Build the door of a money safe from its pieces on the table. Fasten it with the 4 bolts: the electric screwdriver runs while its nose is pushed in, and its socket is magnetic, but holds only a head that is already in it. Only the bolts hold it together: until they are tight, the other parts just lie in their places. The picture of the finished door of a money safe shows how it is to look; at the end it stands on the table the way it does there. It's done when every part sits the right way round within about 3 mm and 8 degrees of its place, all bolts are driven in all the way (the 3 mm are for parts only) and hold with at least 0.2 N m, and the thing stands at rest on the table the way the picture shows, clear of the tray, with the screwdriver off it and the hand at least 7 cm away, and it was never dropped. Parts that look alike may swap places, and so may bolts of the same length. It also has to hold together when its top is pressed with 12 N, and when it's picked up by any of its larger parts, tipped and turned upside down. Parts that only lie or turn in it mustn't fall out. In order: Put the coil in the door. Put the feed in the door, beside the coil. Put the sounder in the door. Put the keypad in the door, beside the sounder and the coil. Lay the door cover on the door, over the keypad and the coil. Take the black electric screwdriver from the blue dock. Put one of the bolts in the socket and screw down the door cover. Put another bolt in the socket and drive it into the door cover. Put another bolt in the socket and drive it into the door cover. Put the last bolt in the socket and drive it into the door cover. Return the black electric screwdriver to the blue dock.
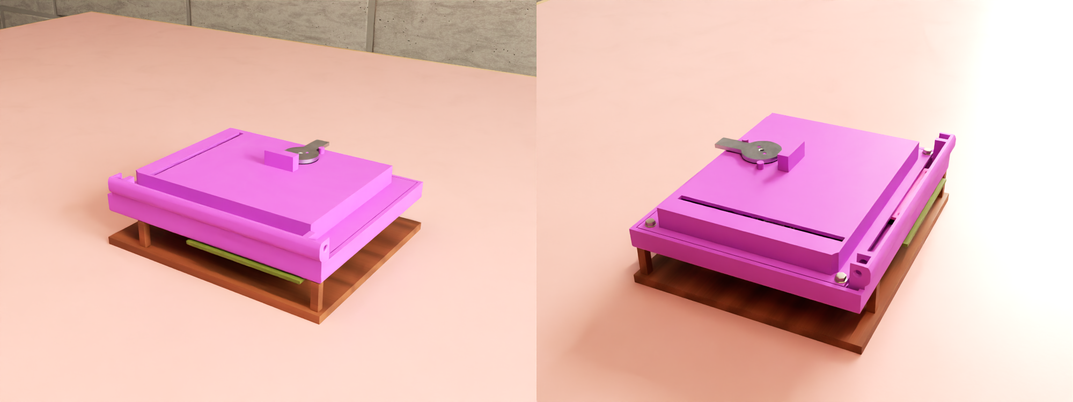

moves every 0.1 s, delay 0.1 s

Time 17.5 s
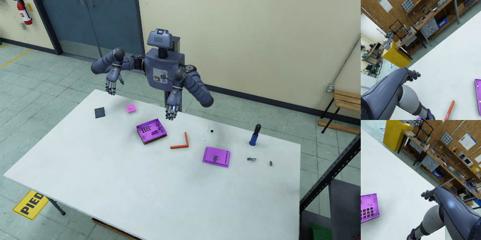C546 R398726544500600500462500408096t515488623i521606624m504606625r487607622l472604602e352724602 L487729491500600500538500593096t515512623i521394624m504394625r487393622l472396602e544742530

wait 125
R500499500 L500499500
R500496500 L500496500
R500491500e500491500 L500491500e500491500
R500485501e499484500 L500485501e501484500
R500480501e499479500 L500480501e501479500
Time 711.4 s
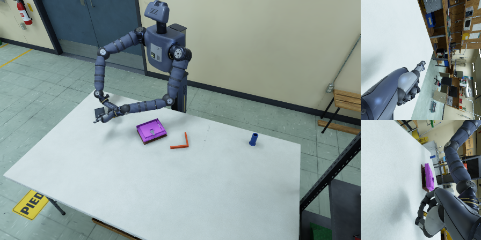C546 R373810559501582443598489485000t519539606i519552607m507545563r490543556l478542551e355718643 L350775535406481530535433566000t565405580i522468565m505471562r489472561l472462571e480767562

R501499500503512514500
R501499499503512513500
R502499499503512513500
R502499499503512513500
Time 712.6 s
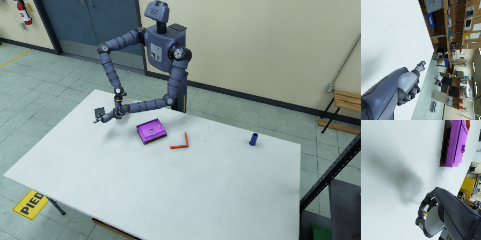C546 R371810560429566476564547439000t518539606i519552608m507545563r490543556l478542551e364703627 L350775535406481530535433566000t565405580i522468565m505471562r489472561l472462571e480767562

R502501499504512513500e514516487
R501500498503512513500t499504498e514518488 Le500502502
R501500499502508509500
hold
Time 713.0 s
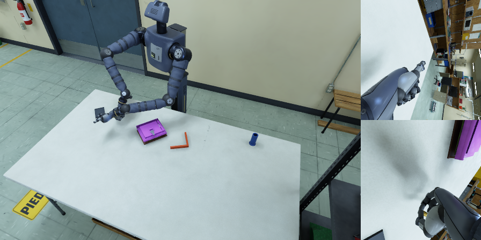C546 R372810560416554491545559433000t518539606i519552608m507545563r490543556l478542551e368708623 L350775535406482530534433565000t565405580i522468565m505471562r489472561l472462571e480767562

R500499499500501501500
R500500500
hold
hold
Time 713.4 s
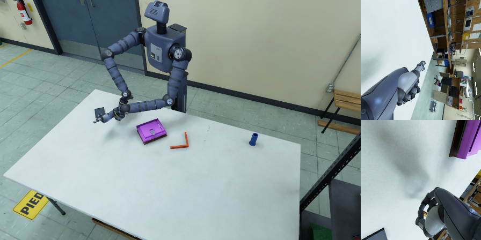C546 R371810560415553492543560432000t518539606i519552608m507545563r490543556l478542551e369709622 L350775535406482530534433565000t565405580i522468565m505471562r489472561l472462571e480768562

hold
hold
R500500501e497504503
R500501502
R500503503e495509506
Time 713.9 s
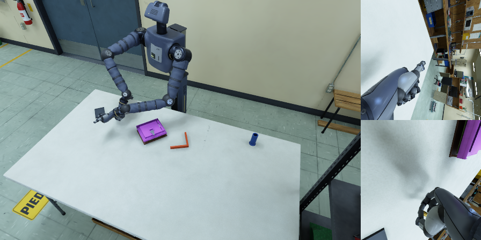C546 R371810560415553492543560432000t518539606i519552608m507545563r490543556l478542551e369710623 L350775535406482530534432565000t565405580i522468565m505471562r489472561l472462571e480768562

R500503503
R501504504e495510507
R501503504
R501504505t501504498e496510507
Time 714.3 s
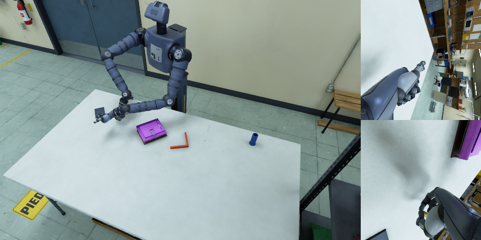C546 R372811562415553492543560432000t516540606i519552608m507545563r490543556l478542551e367713625 L350776535406481530534432565000t565405580i522468565m505471562r489472561l472462571e480769563

R502503504t501503499
R501503503i501497498m500500501r500499501l500499501
Rt502504498i501496498e498504503
R500499500t501504498e500500500
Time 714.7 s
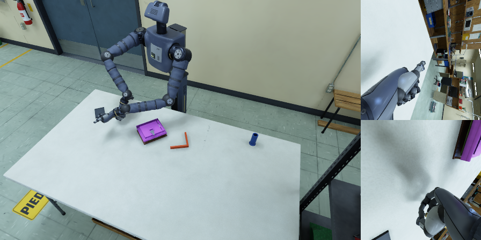C546 R372812563415553492543560432000t517541606i520551607m507545563r490543556l478541552e366716627 L350775535406481530534433565000t565405580i522468565m505471562r489472561l472462571e480768562

Rr500501499l500501499
Ri500496498m500500499
hold
hold
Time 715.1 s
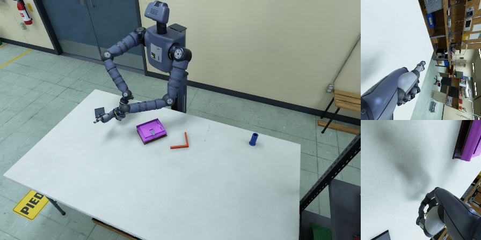C546 R372812563415553492543560432000t517540606i519550607m507545563r490543556l478542551e366716627 L350775535406481530534433565000t565405580i522468565m505471562r489472561l472462571e480768562

hold
R500499499
R500498498e498503502
R500498499
R500501503i501496498e496507507
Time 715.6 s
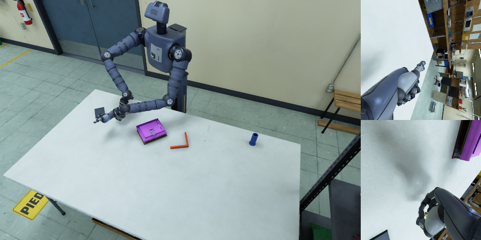C546 R372812562415553492543560432000t517540606i519550607m507545563r490543556l478542551e365717627 L350775535406481530534433565000t565405580i522468565m505471562r489472561l472462571e480768562

R500501503
L500499501
Rt501505498
hold
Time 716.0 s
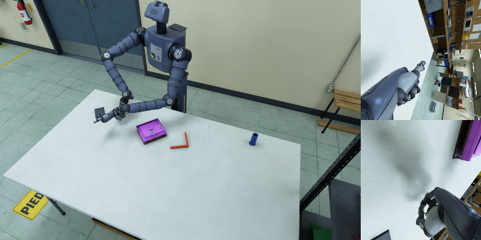C546 R372812563415553492543560432000t517540606i520550607m507545563r490543556l478542551e364719629 L350775535406481530534433565000t565405580i522468565m505471562r489472561l472462571e480768563

hold
R500500501
hold
hold
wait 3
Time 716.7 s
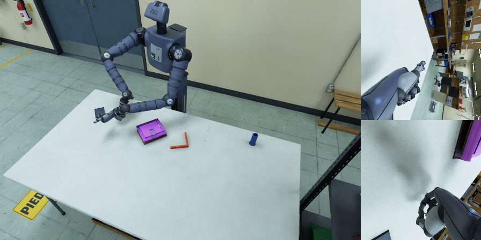C546 R372812563415553492543560432000t517541606i520550607m507545563r490543556l478542551e364719629 L350775535406481530534433565000t565405580i522468565m505471562r489472561l472462571e480768563

hold
hold
hold
hold
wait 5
